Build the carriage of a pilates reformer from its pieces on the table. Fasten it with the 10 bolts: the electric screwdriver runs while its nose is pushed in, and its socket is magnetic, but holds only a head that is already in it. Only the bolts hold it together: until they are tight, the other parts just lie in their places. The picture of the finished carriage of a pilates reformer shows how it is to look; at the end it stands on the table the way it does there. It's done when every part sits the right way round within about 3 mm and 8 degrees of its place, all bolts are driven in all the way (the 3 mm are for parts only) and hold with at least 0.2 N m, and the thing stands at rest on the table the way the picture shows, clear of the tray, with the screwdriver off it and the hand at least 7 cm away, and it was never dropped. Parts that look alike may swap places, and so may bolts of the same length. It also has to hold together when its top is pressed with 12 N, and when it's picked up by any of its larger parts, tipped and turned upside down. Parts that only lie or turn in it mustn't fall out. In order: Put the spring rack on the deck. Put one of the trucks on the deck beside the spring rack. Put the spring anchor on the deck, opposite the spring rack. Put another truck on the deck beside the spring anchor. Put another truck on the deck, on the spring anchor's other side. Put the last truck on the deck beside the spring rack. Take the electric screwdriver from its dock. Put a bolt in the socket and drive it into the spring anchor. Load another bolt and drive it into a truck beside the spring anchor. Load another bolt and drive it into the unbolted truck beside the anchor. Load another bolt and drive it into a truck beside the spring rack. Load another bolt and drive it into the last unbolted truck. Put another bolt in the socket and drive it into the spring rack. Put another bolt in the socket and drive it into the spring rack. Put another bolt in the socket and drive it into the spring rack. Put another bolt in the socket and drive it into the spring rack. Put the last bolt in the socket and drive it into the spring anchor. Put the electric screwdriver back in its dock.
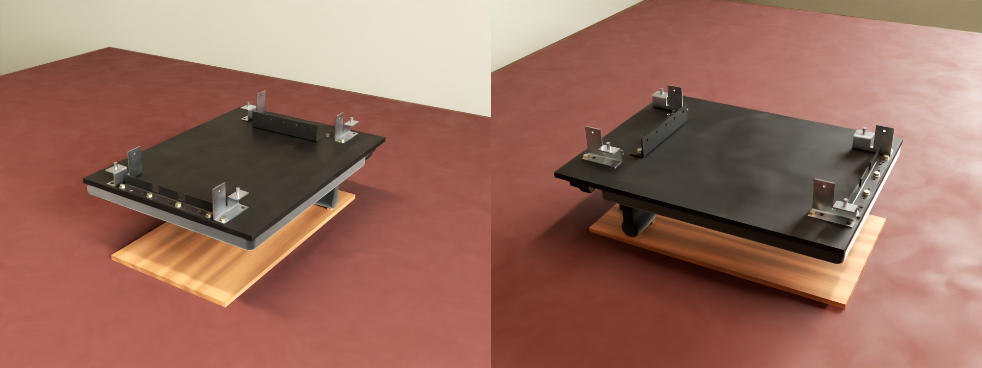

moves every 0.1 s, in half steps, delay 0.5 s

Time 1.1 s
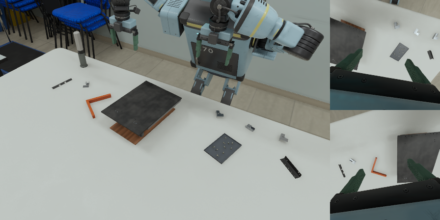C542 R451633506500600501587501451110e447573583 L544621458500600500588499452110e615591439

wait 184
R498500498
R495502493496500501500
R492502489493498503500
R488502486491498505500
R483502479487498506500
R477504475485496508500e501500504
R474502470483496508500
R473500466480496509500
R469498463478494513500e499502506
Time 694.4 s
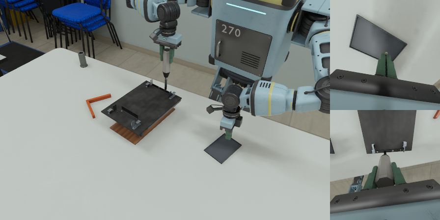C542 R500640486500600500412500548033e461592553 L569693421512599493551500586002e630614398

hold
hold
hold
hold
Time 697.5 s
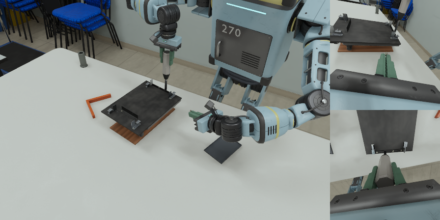C542 R500643486500600500412500548033e461593553 L526669431445537575581500559002e630634408

hold
hold
hold
hold
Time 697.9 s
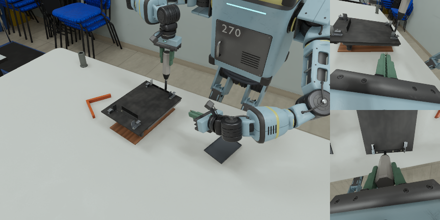C542 R500643486500600500412500548033e461593553 L526669431445537575581500559002e630634408

hold
hold
hold
hold
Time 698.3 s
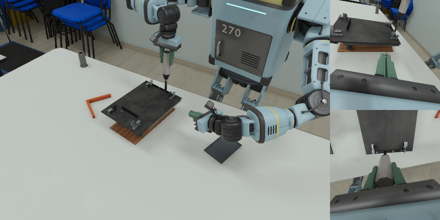C542 R500643486500600500412500548033e461593553 L526669431445537575581500559002e630634408

hold
hold
hold
hold
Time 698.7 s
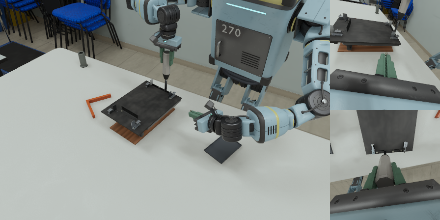C542 R500643486500600500412500548033e461593553 L526669431445537575581500559002e630634408

hold
hold
hold
hold
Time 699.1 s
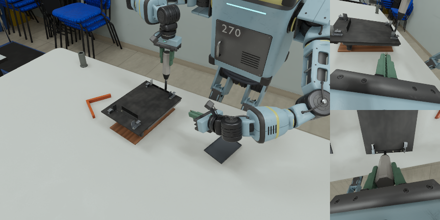C542 R500643486500600500412500548033e461593553 L526669431445538575581500559002e630634408

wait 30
R500504500
R500502500
R500500500
R500500502500498500500
R500498502500494500500
R502496502500494500500
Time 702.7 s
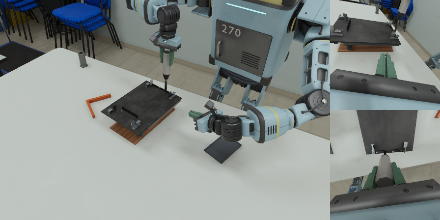C542 R500643486500600500412500548033e461593553 L526669431445538575581500559002e630634408

R502494500500494500500
R502492500
R502488500
R502484502
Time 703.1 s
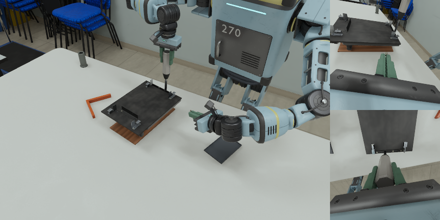C542 R500642486500600500412500547033e461593553 L526669431445537575581500559002e630634408

R500480502
R500466500
R500450498
R503440492500502500500
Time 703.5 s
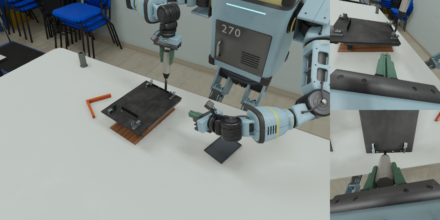C542 R500641487500600499410500544033e461593553 L526669431445538575581500559002e630634408

R508440485500506500500
R517450468500506500500e504470456
R524466449500506500500
R527482435
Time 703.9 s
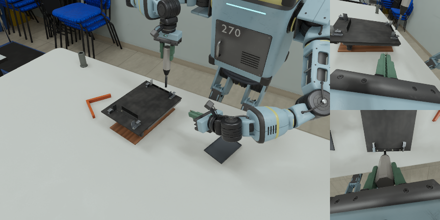C542 R500635487500600499410501544033e461591553 L526669431445538575581500559002e630634408

R532492432
R537496425
R542496417
R543496411
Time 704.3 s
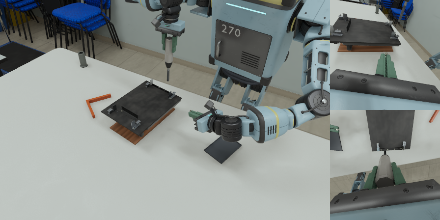C542 R503624482500600499412501547033e462585547 L526669432445538575581500559002e630634408

R541496409
R539498409
R539498411
R533496424
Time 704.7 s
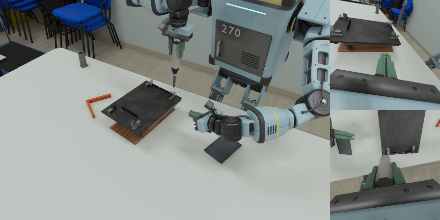C542 R510623466500600500412500548033e465583530 L526669431445538575581500559002e630634408

R527496439
R519498454
R513498467
R507498481
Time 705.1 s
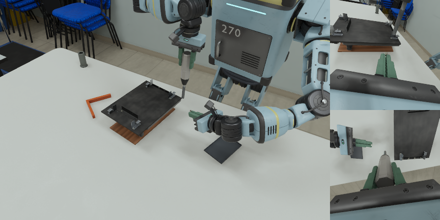C542 R519622446500600500413500549033e475582510 L526669431445538575581500559002e630634408

R503498494
hold
hold
hold
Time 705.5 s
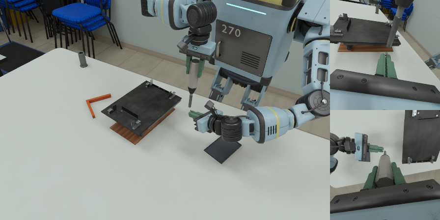C542 R524622433500600500413500548033e484581498 L526669431445538575581500559002e630634408

hold
hold
hold
hold
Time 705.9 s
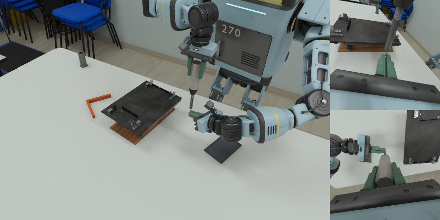C542 R525622431500600500413500548033e486581497 L526669431445537575581500559002e630634408

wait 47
L498496500
L498492498
L498490498498500498500
L500488498
L500490500500500500500
L500494500
hold
L500496500
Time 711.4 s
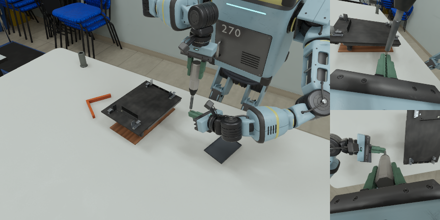C542 R525622431500600500413500548033e486581497 L526668431445537575581500559002e629634408

hold
hold
L500498500
hold
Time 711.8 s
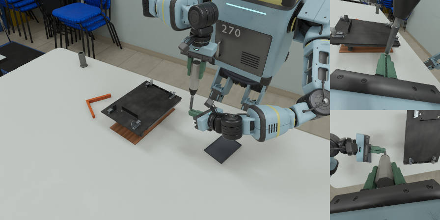C542 R525622431500600500413500548033e486581497 L526666431446538575581500559002e630633407

L500496500
L498496500
hold
hold
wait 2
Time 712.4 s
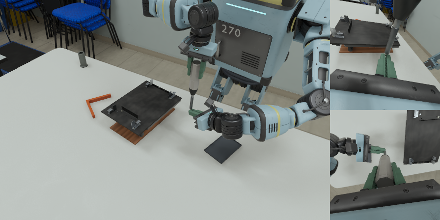C542 R525622431500600499413500548033e486581497 L525666431446538575581500559002e630633407

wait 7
L502498500
hold
L502496502
hold
hold
L500498500502500502500
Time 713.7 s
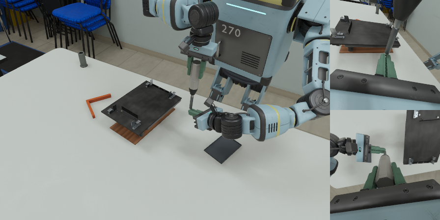C542 R525622431500600499413500548033e486580497 L525666431446539575581500559002e629633407

hold
hold
hold
hold
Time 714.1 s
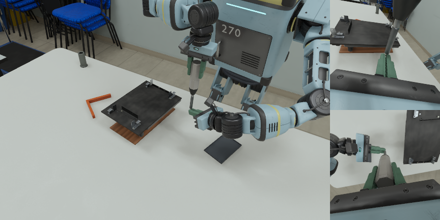C542 R525622432500600500412500548033e486580497 L526666431446539574581500559002e630633407

hold
hold
L502498500
L504498501
L504498503
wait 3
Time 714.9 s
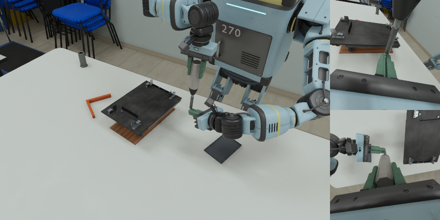C542 R525622432500600500412500548033e486580497 L525666431445538575581500559002e630633407

hold
hold
hold
hold
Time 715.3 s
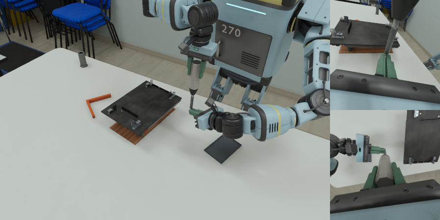C542 R525622432501600500413501548033e486581497 L526666431445538575581500559002e630633407

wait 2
R500500500500496502500
R500500500500488502500
R500500500500478502500
R498500500500464500500 L500498500
R498500500500452500500 L498498498
R500498502498438502500
R502498502498426502500 L498498498
R500498500500422500500
R500498500502424500500
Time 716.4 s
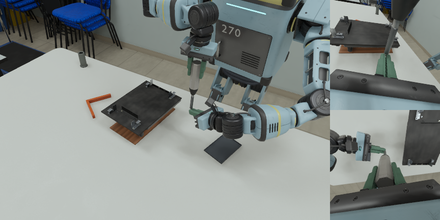C542 R525622432500600500408500540034e486581496 L526666431445538575581500559002e630633407

R502500500500436500500
R502500500500450500500
R500500500500464500500 L500500500
R500500502500476500500
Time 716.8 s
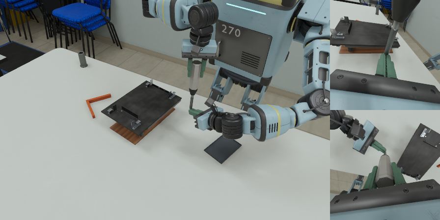C542 R525622432500600499400500495034e486581497 L526665431445538575581500559002e630633407

R500498502500488500500
hold
R502498500
hold
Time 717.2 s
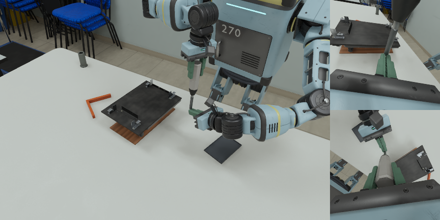C542 R525622431500600500414500449034e486582497 L525665431445538575581500559002e630633407

hold
hold
L500500500500500500514
L500500500500500500508
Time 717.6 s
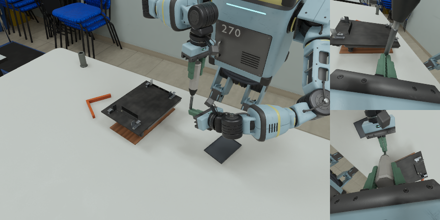C542 R525622432501600500420500439033e486582497 L525665431445538575581500559002e630633407

hold
hold
hold
L500502502
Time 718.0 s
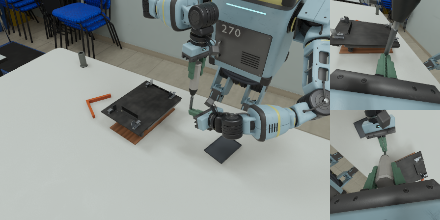C542 R525622432500600500420500440033e486582497 L525665431445538575581500559002e630633407

R500498500500502500500
R500498500500510500500 L502506498
R500498500500522500500 L505510497
R500498500500542500500 L507512493
R498498502500564500500 L510510487
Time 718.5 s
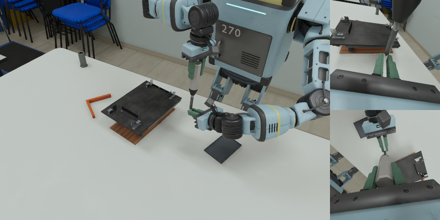C542 R525623432500600500420500440033e486582497 L525665431445538575581500559009e630633407

R498498502500584500500 L515506480
R498498500500594500500 L518502474e511488492
R500498498500588500500 L515498478
R500496498500572500500e502490500 L510496485
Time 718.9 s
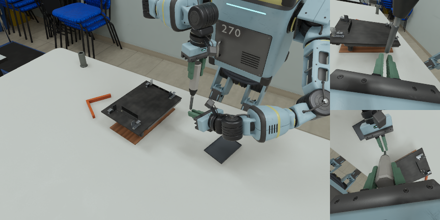C542 R525623432501600500413500450034e486582497 L526667430445538575581500559009e630633407

R500498500500552500500
R500496502500538500500
R500498502500522500500
R500498500500508500500 L500500500
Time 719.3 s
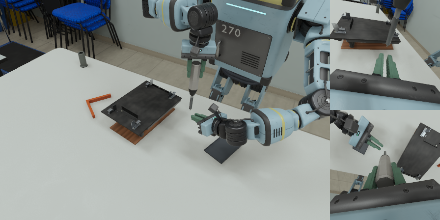C542 R525623432500600500401501512034e486582497 L529668426445538575581500559009e632633407

hold
hold
R500498502500500500500
hold
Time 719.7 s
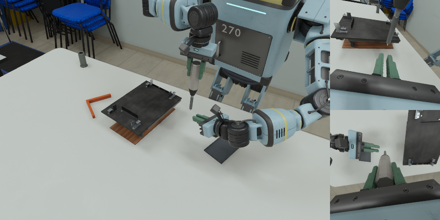C542 R525623432500600500412501547033e486580497 L530668425445538575581500559009e632632406

R500496500
hold
hold
hold
hold
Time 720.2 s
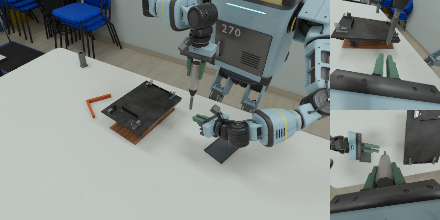C542 R525623432500600500412501548033e486580497 L530668425445538575581500559009e632632406

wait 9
R494498501 L507498497499498496500
R484498502 L519496493495498491500
R467498501 L532494486490496484500
R451498501 L545492480487494478500
R435500503 L560488474482492471500
R417500504 L578484467477490462500
R404498504 L587478460476486458500
